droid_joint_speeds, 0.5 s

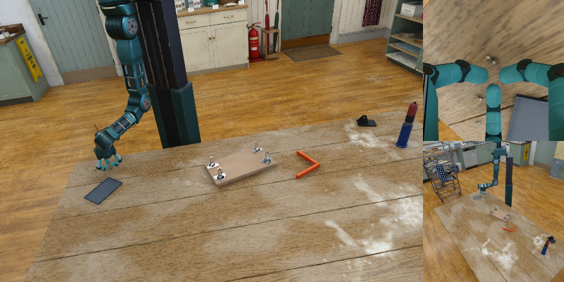R joints -7 -2 90 -48 -111 -65, 320 -81 29, -4 -22 -97, 41 88 -22, 15, tips 0 -16 136, 14 8 136, -13 8 137. Torso joints 755. Base. Camera 907 1019 870, -66 -50 -56, -54 83 -11

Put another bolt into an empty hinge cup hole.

[0.05, 0.03, -0.07, 0.00, 0.04, -0.09, 0.90, 0.000, 0.000, 0.000, 0.000, 0.000, 0.000, 0.000, 0.000, 0.000, 0.000, 0.000, 0.000, 0.000]
